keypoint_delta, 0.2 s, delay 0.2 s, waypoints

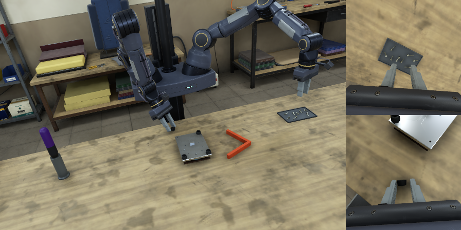R -91 668 1040, 40 87 -30, -60 0 -80, 29. L 517 555 1041, 0 100 0, -84 0 -55, 30. Base. Camera 688, -6 50 86, 99 12 0

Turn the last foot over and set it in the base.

R485515511526477480526477480 L500499500 B500500500
